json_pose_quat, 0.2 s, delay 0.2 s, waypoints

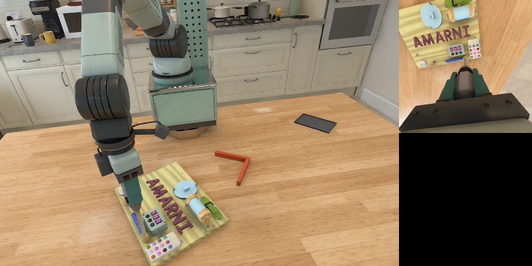R 548 -152 190, 1 -1 -100, 91 42 0, 34. Camera 945 -31 575, -84 8 -54, 13 99 -7
{"arm": {"position": [0.548, -0.152, 0.190], "rotation": [0.005, 0.540, 0.842, 0.000], "gripper": 0.034}}

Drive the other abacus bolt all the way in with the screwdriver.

{"arm": {"position": [0.547, -0.153, 0.187], "rotation": [0.004, 0.538, 0.843, -0.001], "gripper": 0.001}}
